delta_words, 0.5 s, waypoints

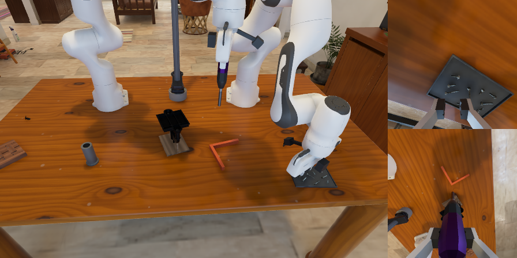R 97 282 689, 0 100 0, -19 0 -98, 32. L 405 621 543, 0 100 2, 84 -1 54, 21. Camera 669, 1 63 78, 100 -1 0

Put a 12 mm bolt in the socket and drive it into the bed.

R up 1 close 9 L left 2 down 15 away 1 tipnear 1 ccw 3
